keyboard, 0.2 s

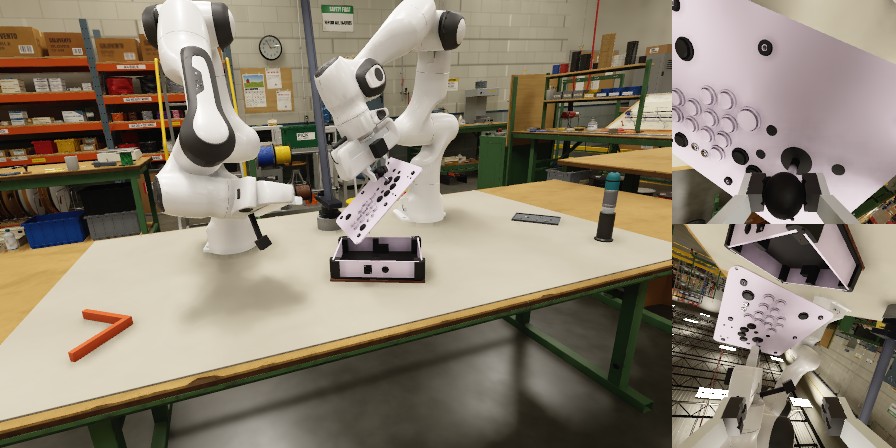R -120 201 852, 83 24 50, -56 34 76, 56. L 101 152 945, 42 90 11, 71 -40 58, 26. Camera 1172, -2 29 96, 100 5 0

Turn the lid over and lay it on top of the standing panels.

L> a12 f7 w4 e10 x26
